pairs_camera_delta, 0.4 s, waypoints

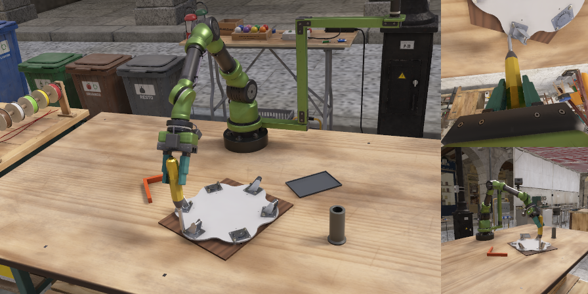R -120 85 1170, -9 99 -9, 95 6 -30, 34. Camera 783, -10 -89 -45

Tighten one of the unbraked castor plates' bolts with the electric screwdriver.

position x=+3 y=+5 z=+2 rotation rx=+0.0 ry=+0.1 rz=-0.4 grip=-34
